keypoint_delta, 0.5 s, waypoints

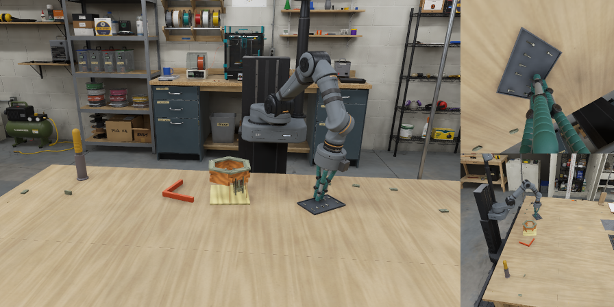R 331 573 1156, -12 98 14, -98 -9 -17, 8. Base. Camera 595, 0 33 94, 100 0 0

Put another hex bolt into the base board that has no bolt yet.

R421456503544498455554507478
